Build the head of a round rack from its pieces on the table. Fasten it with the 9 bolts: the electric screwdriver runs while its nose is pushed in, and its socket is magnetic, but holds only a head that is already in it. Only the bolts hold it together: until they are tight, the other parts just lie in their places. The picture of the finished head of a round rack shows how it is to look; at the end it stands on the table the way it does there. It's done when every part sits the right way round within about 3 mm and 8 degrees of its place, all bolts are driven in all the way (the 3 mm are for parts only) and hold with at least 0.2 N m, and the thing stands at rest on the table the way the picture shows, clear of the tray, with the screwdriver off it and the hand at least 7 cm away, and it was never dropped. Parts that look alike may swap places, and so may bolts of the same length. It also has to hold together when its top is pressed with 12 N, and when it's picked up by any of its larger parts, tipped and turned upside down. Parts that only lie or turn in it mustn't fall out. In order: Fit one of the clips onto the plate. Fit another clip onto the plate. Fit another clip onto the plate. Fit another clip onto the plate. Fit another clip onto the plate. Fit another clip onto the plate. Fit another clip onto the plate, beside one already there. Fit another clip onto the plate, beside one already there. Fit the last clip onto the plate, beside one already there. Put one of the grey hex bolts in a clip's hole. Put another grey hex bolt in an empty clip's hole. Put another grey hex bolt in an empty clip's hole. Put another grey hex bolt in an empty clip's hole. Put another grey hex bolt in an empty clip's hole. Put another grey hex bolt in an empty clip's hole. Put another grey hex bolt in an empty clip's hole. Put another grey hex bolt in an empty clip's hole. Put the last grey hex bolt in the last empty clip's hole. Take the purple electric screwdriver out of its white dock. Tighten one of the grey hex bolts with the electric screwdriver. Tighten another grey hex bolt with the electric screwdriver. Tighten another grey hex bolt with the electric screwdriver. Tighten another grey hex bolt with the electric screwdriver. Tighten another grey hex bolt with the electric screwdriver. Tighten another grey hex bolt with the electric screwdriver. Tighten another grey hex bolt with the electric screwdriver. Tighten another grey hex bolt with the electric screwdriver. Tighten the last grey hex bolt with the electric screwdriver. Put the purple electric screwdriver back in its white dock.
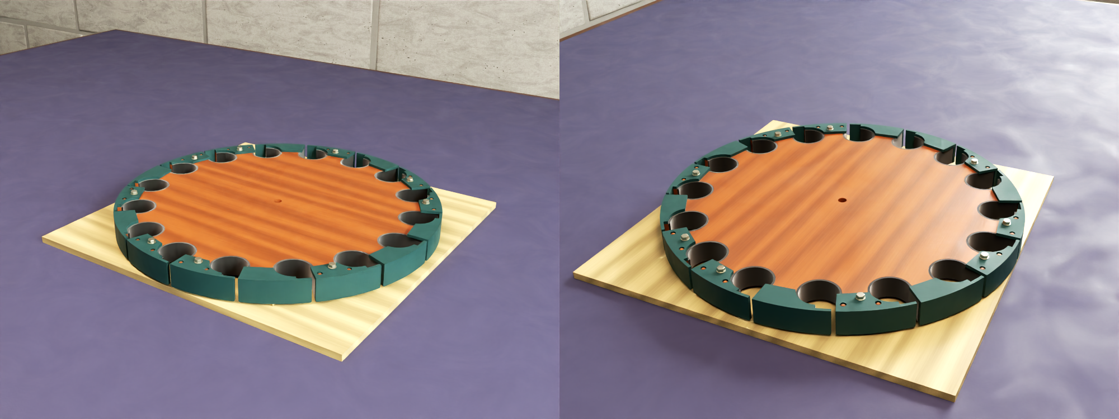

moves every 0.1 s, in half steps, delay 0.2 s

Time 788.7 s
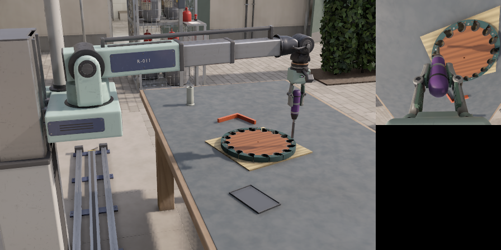C521 R606630639499600501402499480031e582573632

hold
hold
hold
hold
hold
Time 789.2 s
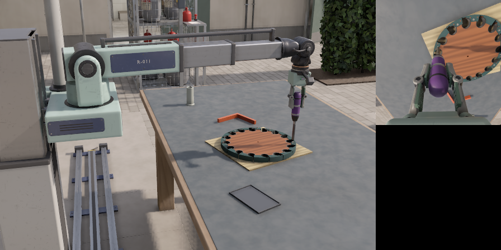C521 R607632641499600501402500480031e582575634

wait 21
R500500500
R498504501499500498500
R497508504498500496500
R496510505
R496510502
R498508501
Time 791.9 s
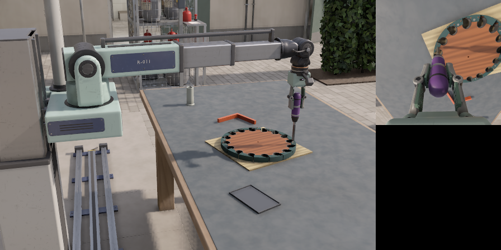C521 R606633641501600500402501480031e581576634

R500506500
R500504500
R501504497503500501500
R501506497
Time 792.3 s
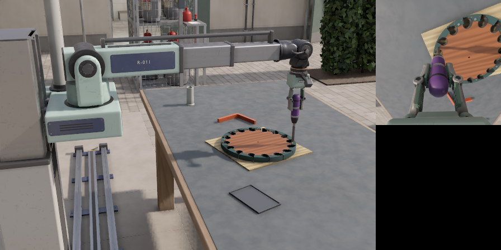C521 R606634641501600500402501480031e581577634

R501508497
R500512500
R500512500
R500512500
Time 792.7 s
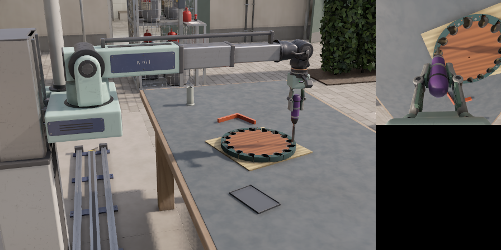C521 R606634641501600501402501480031e581577633

hold
R500510500
hold
hold
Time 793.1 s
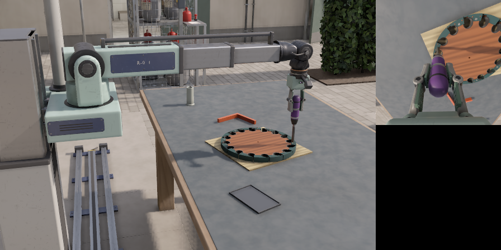C521 R606635641501600501402501480031e581578633

hold
hold
hold
R500508500
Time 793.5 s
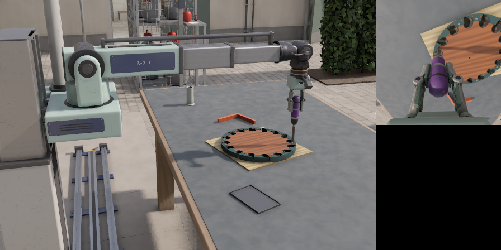C521 R606635641501600501402501480031e581578633

hold
hold
hold
hold
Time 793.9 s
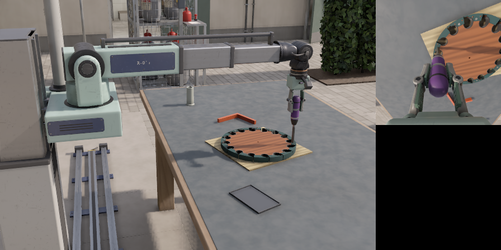C521 R606636641501600501402501480031e581578633

hold
hold
hold
hold
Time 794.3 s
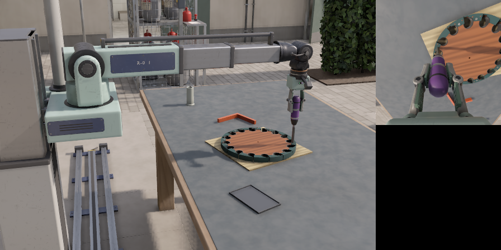C521 R606636641501600501402501480031e581579633

R502508499
hold
hold
hold
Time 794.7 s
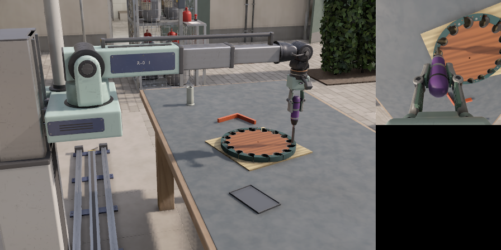C521 R606636641501600502402501480031e581579633

hold
R500508500
hold
hold
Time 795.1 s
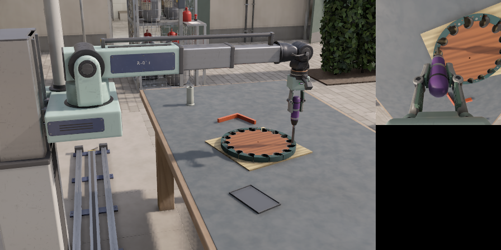C521 R606636641501600502402501480031e581579633

hold
hold
hold
hold
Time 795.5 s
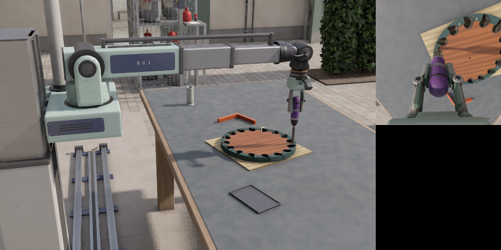C521 R606636641501600502402501480031e581579633

R500508500
hold
hold
hold
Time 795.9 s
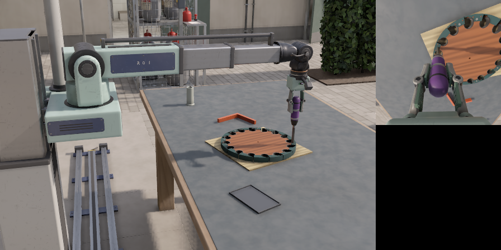C521 R606636641501600502402501480031e581579633

hold
hold
hold
R500508500
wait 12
R500508500
hold
hold
hold
hold
hold
hold
R500492500
R498470501
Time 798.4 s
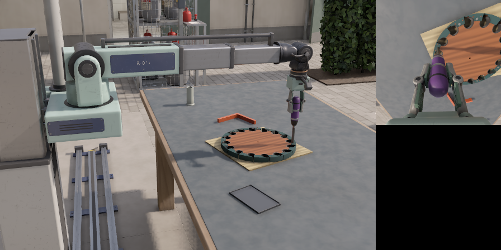C521 R606636641501600501402501480031e581579633

R491452521
R478442547
R462446580
R454462603
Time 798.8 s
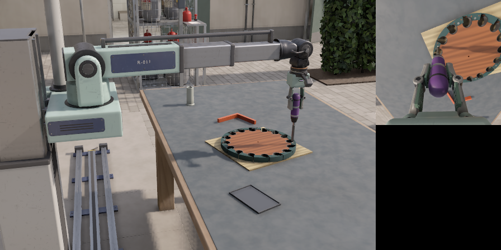C521 R605630643500600502402501480031e580574636

R449476615
R445490617498500501500
R449506610
R454516603499500503500
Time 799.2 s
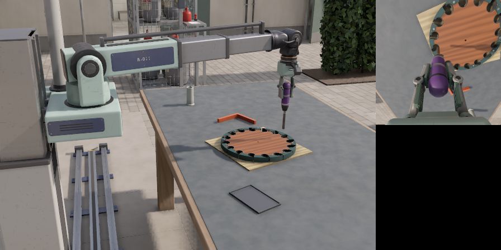C521 R597626661501600501402501480031e573570651

R464528579
R475534555
R486530528
hold
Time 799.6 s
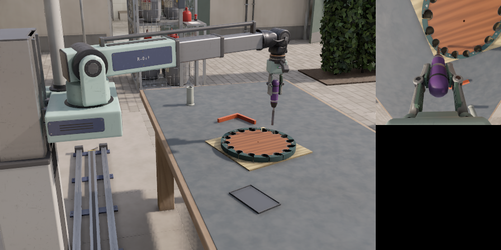C521 R591630675499600500402500480031e568573664

hold
hold
hold
hold
hold
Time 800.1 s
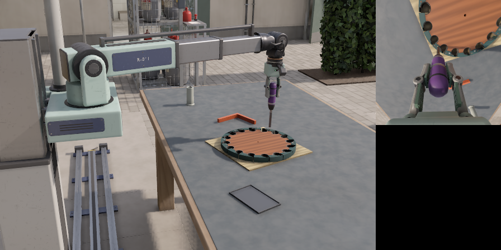C521 R590632677499600501402500480031e567575665

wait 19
R500500500
R500502500
R499506498
R501508497
R499508498
R500506500
R500504500
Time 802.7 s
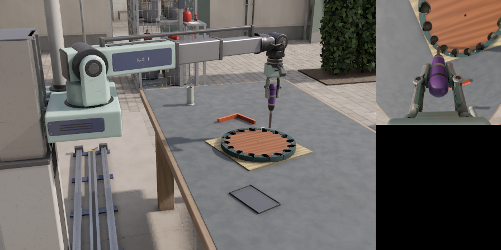C521 R590633677499600501402500480031e567576665

R500504500
hold
R500504500
R500506500
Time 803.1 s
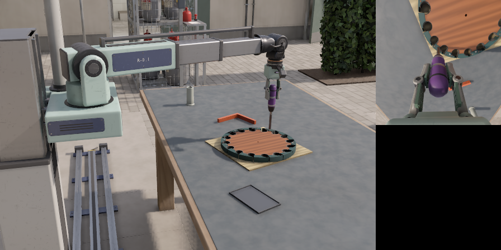C521 R590634677499600501402500480031e567577665

R500508500
R500510500
hold
hold
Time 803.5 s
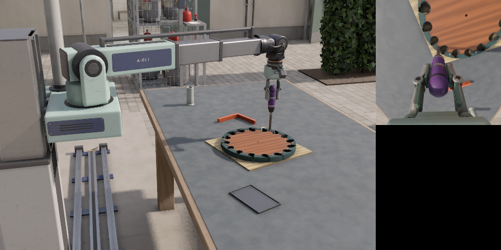C521 R590635677500600501402500480031e567578665

hold
R500508500
hold
hold
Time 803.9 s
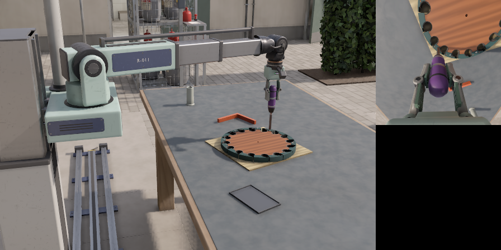C521 R590635677500600501402500480031e567578665

hold
hold
hold
R500508500
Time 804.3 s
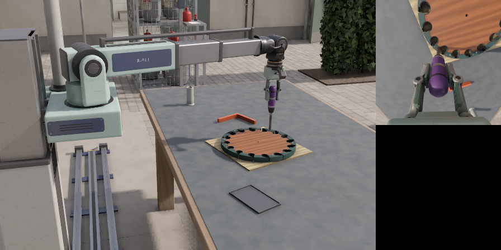C521 R590635677500600501402500480031e567578665

hold
hold
hold
hold
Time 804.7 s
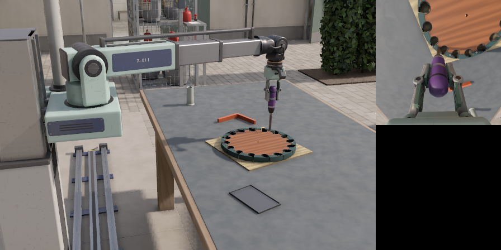C521 R590636677500600501402500480031e567578665

hold
hold
hold
hold
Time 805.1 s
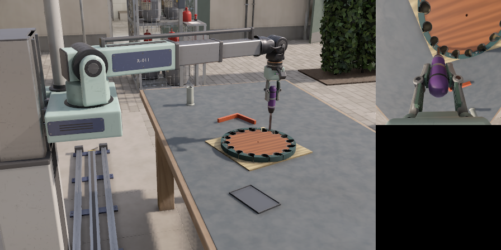C521 R590636677500600501402500480031e567579665

hold
hold
R500506500
hold
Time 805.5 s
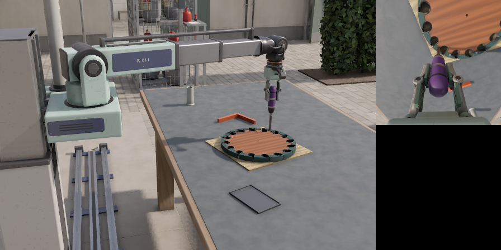C521 R590636677500600501402500480031e567579665

R500508500
hold
hold
hold
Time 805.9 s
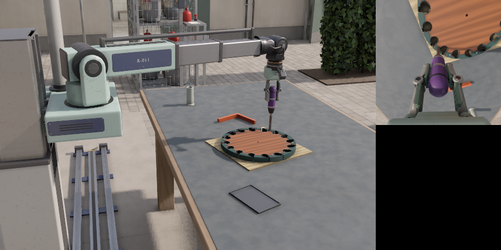C521 R590636677500600501402500480031e567579665

hold
hold
R500508500
hold
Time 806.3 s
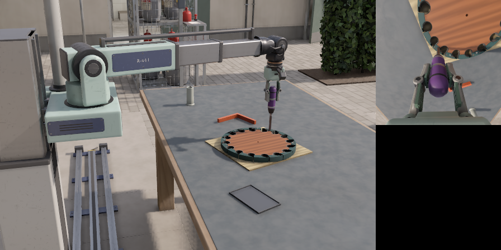C521 R590636677500600501402500480031e567579665

hold
hold
hold
hold
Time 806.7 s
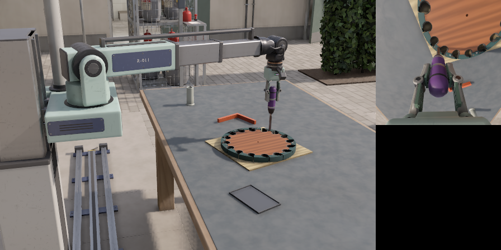C521 R590636677500600501402500480031e567579665

hold
hold
R500508500
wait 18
R501498502
R501478502
R489466506
R468460513
R447464520
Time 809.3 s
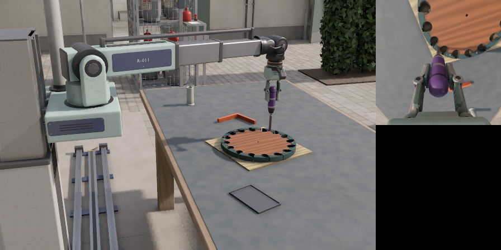C521 R590635677499600500402499480031e567577666

R434476525
R440492524
R455506518
R472512511
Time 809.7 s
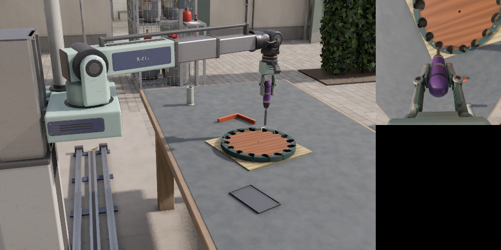C521 R582630680500600500402500480031e558573668

hold
R495504503
R498500501
hold
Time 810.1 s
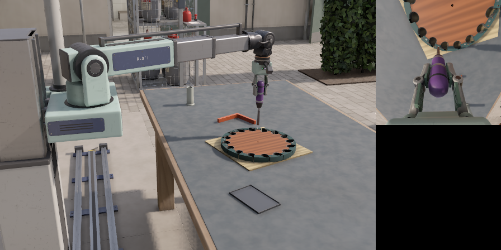C521 R577631682499600500402500480031e555575669

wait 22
R499500498
R499504494503500501500
R500508491
R501510493
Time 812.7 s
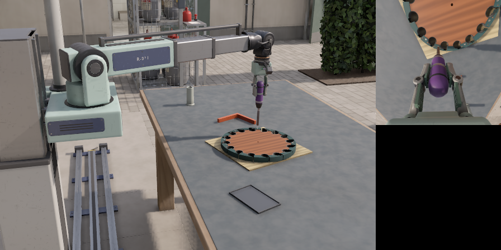C521 R577632682499600501402499480031e555575669

R500510496
R500508500
R500506500
hold
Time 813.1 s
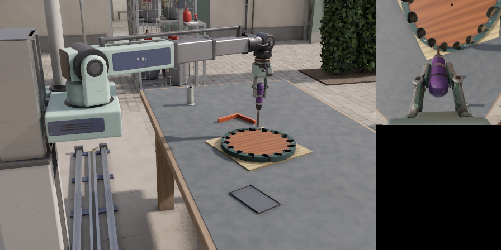C521 R577634681499600502402499480031e555577668

R502502499
R502504499
R500504500
R500508500
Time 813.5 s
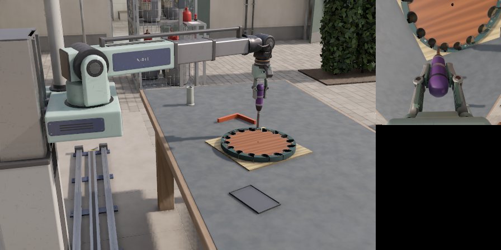C521 R577635681499600502402499480031e555577668

R500510500
hold
hold
hold
R500508500
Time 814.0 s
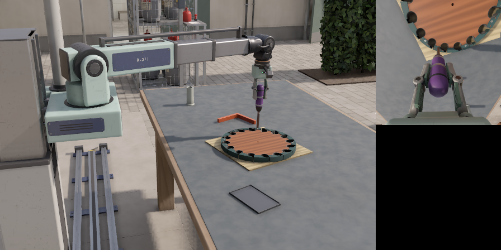C521 R577635681499600502402499480031e555578668

hold
hold
hold
hold
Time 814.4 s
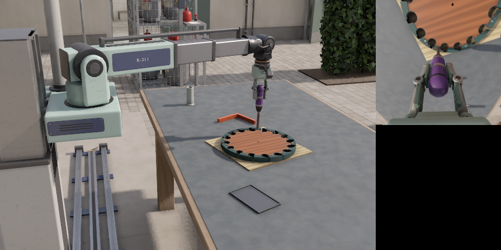C521 R577635681499600502402500480031e555578668

hold
R500508500
hold
hold
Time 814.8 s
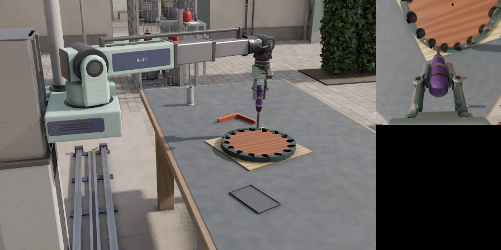C521 R577635681499600502402500480031e555578668

hold
hold
hold
hold
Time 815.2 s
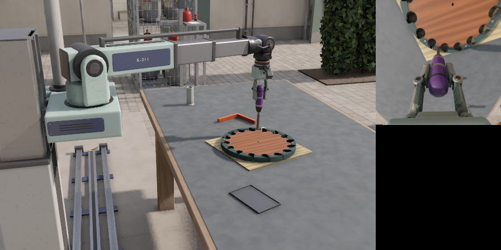C521 R577636681499600502402500480031e555578668

hold
R500508500
hold
hold
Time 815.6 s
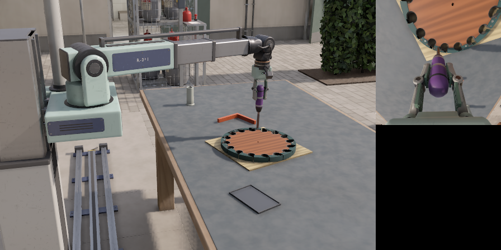C521 R577636681499600502402500480031e555579668

hold
hold
hold
hold
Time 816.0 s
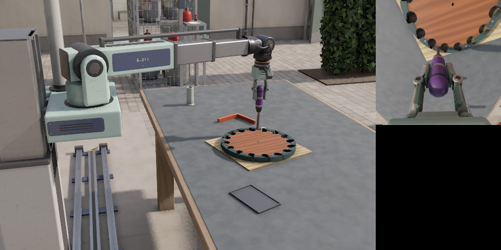C521 R577636681499600502402500480031e555579668

R500508500
hold
hold
hold
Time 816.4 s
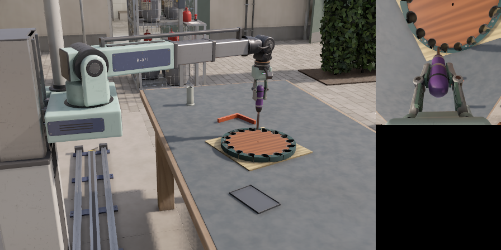C521 R577636681499600502402500480031e555579668

hold
hold
R500508500
hold
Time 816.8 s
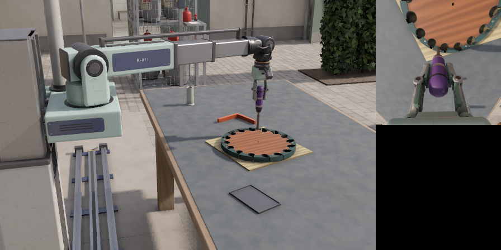C521 R577636681499600502402500479031e555579668

hold
hold
hold
hold
hold
R500508500
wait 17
R500502500
R498480501
R490456508
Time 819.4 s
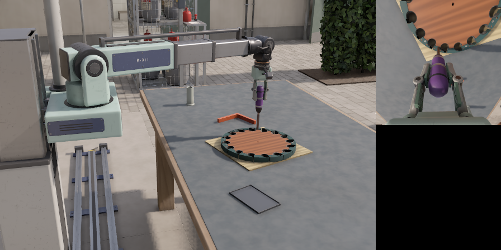C521 R577636681499600502402500480031e555579668

R475436530
R457424555
R441430580
R432440597
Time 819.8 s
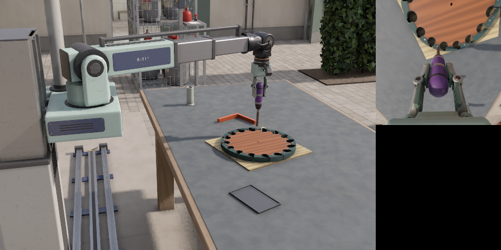C521 R575629683499600502402499480031e552572671

R427448604
R426454607
R426460611
R426462614
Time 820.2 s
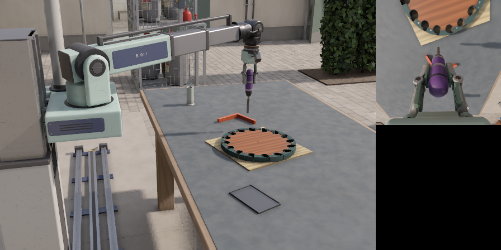C521 R564620699499600501402500480031e543564685

R424464615
R423466613
R424470610
R425474609
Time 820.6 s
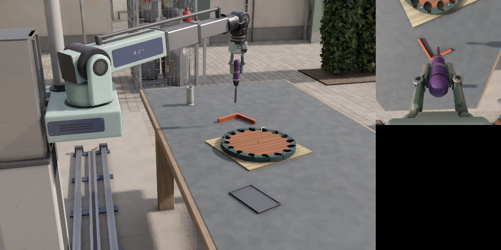C521 R552614717499600501402500480031e532559702

R427476613
R430478614
R430480614
R429482612
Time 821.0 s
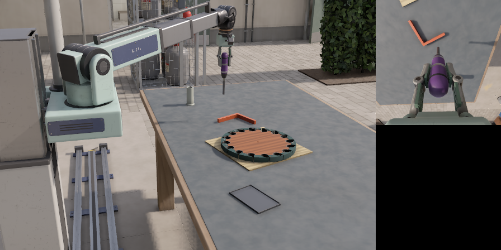C521 R540610736499600501402500480031e522555719

R424486610
R417488611
R414492613
R414496613
